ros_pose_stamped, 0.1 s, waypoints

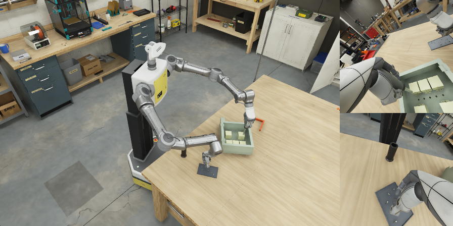R 626 -298 74, 12 -32 -94, -63 71 -33, 0, tips 18 38 122, 19 63 124, 7 47 80, -11 43 72. L 810 77 234, -1 7 -100, -58 82 7, 21, tips 15 -31 133, 27 -69 134, 7 -69 134, -11 -46 61. Base. Camera 844 -1337 1554, -32 66 -68, 91 42 -1
right_pose: {position: {x: 0.6257, y: -0.2977, z: 0.0740}, orientation: {x: -0.339, y: 0.925, z: -0.175, w: 0.003}}
right_gripper: {position: 0.0005}
right_thumb: {thumb_x: 0.0177, thumb_y: 0.0385, thumb_z: 0.1221}
right_index: {index_x: 0.0187, index_y: 0.0630, index_z: 0.1237}
right_middle: {middle_x: 0.0071, middle_y: 0.0473, middle_z: 0.0800}
right_ring: {ring_x: -0.0111, ring_y: 0.0434, ring_z: 0.0715}
left_pose: {position: {x: 0.8099, y: 0.0767, z: 0.2343}, orientation: {x: -0.302, y: 0.953, z: 0.037, w: 0.006}}
left_gripper: {position: 0.0215}
left_thumb: {thumb_x: 0.0154, thumb_y: -0.0309, thumb_z: 0.1328}
left_index: {index_x: 0.0268, index_y: -0.0685, index_z: 0.1341}
left_middle: {middle_x: 0.0066, middle_y: -0.0686, middle_z: 0.1337}
left_ring: {ring_x: -0.0111, ring_y: -0.0464, ring_z: 0.0606}
base: {forward: 0.0000, left: 0.0000, turn_left: 0.000}

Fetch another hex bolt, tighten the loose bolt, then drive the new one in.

right_pose: {position: {x: 0.6047, y: -0.2655, z: 0.0451}, orientation: {x: -0.411, y: 0.911, z: -0.019, w: -0.002}}
right_gripper: {position: 0.0008}
right_thumb: {thumb_x: 0.0180, thumb_y: 0.0392, thumb_z: 0.1221}
right_index: {index_x: 0.0184, index_y: 0.0630, index_z: 0.1236}
right_middle: {middle_x: 0.0070, middle_y: 0.0473, middle_z: 0.0798}
right_ring: {ring_x: -0.0111, ring_y: 0.0434, ring_z: 0.0716}
left_pose: {position: {x: 0.8116, y: 0.0793, z: 0.1753}, orientation: {x: -0.284, y: 0.958, z: 0.038, w: 0.011}}
left_gripper: {position: 0.0076}
left_thumb: {thumb_x: 0.0084, thumb_y: -0.0658, thumb_z: 0.1170}
left_index: {index_x: 0.0239, index_y: -0.0538, index_z: 0.1294}
left_middle: {middle_x: 0.0059, middle_y: -0.0538, middle_z: 0.1273}
left_ring: {ring_x: -0.0109, ring_y: -0.0456, ring_z: 0.0606}
base: {forward: 0.0002, left: -0.0005, turn_left: 0.001}
